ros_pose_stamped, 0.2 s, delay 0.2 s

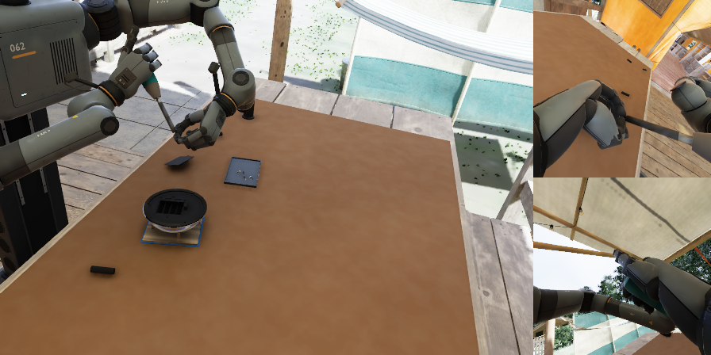R 322 150 1110, -24 97 -1, 63 16 76, 0, tips 72 93 78, 24 41 88, 6 34 80, -12 30 74. L 466 69 960, -71 -54 -45, -69 68 25, 0, tips 17 -38 107, 25 -53 109, 6 -45 65, -13 -42 58. Base. Camera 1068 -659 1478, -36 76 -55, 87 49 10
right_pose: {position: {x: 0.3222, y: 0.1498, z: 1.1103}, orientation: {x: -0.163, y: -0.691, z: -0.626, w: 0.323}}
right_gripper: {position: 0.0000}
right_thumb: {thumb_x: 0.0716, thumb_y: 0.0934, thumb_z: 0.0781}
right_index: {index_x: 0.0239, index_y: 0.0409, index_z: 0.0875}
right_middle: {middle_x: 0.0056, middle_y: 0.0342, middle_z: 0.0800}
right_ring: {ring_x: -0.0121, ring_y: 0.0304, ring_z: 0.0741}
left_pose: {position: {x: 0.4657, y: 0.0689, z: 0.9600}, orientation: {x: 0.385, y: -0.760, z: 0.098, w: 0.514}}
left_gripper: {position: 0.0000}
left_thumb: {thumb_x: 0.0171, thumb_y: -0.0378, thumb_z: 0.1071}
left_index: {index_x: 0.0245, index_y: -0.0534, index_z: 0.1088}
left_middle: {middle_x: 0.0056, middle_y: -0.0448, middle_z: 0.0651}
left_ring: {ring_x: -0.0135, ring_y: -0.0421, ring_z: 0.0580}
base: {forward: 0.0000, left: 0.0000, turn_left: 0.000}

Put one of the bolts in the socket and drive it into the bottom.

right_pose: {position: {x: 0.3217, y: 0.1499, z: 1.1107}, orientation: {x: -0.161, y: -0.693, z: -0.625, w: 0.321}}
right_thumb: {thumb_x: 0.0666, thumb_y: 0.0951, thumb_z: 0.0795}
right_index: {index_x: 0.0240, index_y: 0.0411, index_z: 0.0800}
right_middle: {middle_x: 0.0056, middle_y: 0.0353, middle_z: 0.0735}
right_ring: {ring_x: -0.0121, ring_y: 0.0305, ring_z: 0.0681}
left_pose: {position: {x: 0.4648, y: 0.0684, z: 0.9606}, orientation: {x: 0.408, y: -0.704, z: 0.197, w: 0.547}}
left_thumb: {thumb_x: 0.0185, thumb_y: -0.0416, thumb_z: 0.1050}
left_index: {index_x: 0.0245, index_y: -0.0510, index_z: 0.1076}
left_middle: {middle_x: 0.0056, middle_y: -0.0449, middle_z: 0.0651}
left_ring: {ring_x: -0.0133, ring_y: -0.0421, ring_z: 0.0579}
base: {forward: -0.0001, left: 0.0000, turn_left: 0.000}
